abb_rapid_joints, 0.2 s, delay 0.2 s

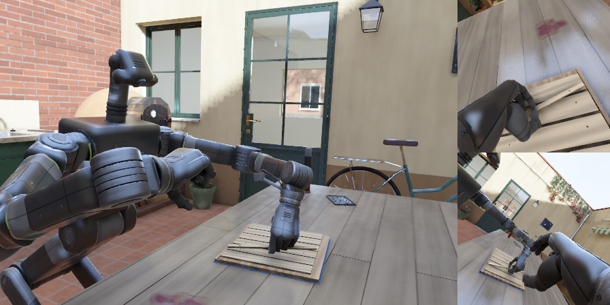R joints 73 53 -35 72 143 -88 -65, 517 -256 1030, 0 71 -71, 0 71 71, 51, tips 15 14 124, 24 80 125, 6 79 125, -10 40 66, -22 39 59. L joints 90 20 -81 62 99 -80 -28, 566 72 795, -30 23 -93, -26 91 31, 0, tips 18 -35 107, 19 -55 108, 6 -45 63, -10 -43 56, -22 -42 51. Torso joints 182. Base. Camera 869 -807 1198, -45 88 -14, 89 46 3
T_ROB_R: MoveAbsJ [73.4,52.6,-35.5,72.0,143.2,-88.2,-64.7], vmax, fine, tool0;
T_ROB_R: g_MoveTo 51.1;
T_ROB_R: Set_thumb [14.8,13.7,124.1];
T_ROB_R: Set_index [24.1,80.2,124.8];
T_ROB_R: Set_middle [6.2,79.5,125.2];
T_ROB_R: Set_ring [-9.6,40.1,65.8];
T_ROB_R: Set_little [-21.5,39.4,59.4];
T_ROB_L: MoveAbsJ [89.9,19.7,-80.7,62.0,98.7,-80.4,-27.9], vmax, fine, tool0;
T_ROB_L: g_MoveTo 0.0;
T_ROB_L: Set_thumb [17.9,-34.8,106.6];
T_ROB_L: Set_index [18.7,-54.7,108.0];
T_ROB_L: Set_middle [6.4,-44.7,62.9];
T_ROB_L: Set_ring [-10.0,-42.6,56.1];
T_ROB_L: Set_little [-21.6,-42.1,50.9];
Set_torso [182.5];
Set_base [0.0,0.0,0.0];

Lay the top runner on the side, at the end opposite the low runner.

T_ROB_R: MoveAbsJ [73.4,52.6,-35.5,72.3,143.1,-88.0,-64.5], vmax, fine, tool0;
T_ROB_R: Set_middle [6.2,79.7,125.2];
T_ROB_R: Set_ring [-9.7,40.2,65.5];
T_ROB_R: Set_little [-21.4,39.4,59.4];
T_ROB_L: MoveAbsJ [90.7,4.7,-80.7,46.9,98.2,-85.3,-36.0], vmax, fine, tool0;
T_ROB_L: g_MoveTo 0.4;
T_ROB_L: Set_thumb [19.1,-41.1,103.3];
T_ROB_L: Set_index [19.8,-48.0,103.6];
T_ROB_L: Set_middle [6.4,-44.0,63.5];
T_ROB_L: Set_ring [-10.0,-42.6,56.0];
T_ROB_L: Set_little [-21.2,-42.2,50.9];
Set_base [0.0,-0.1,0.0];
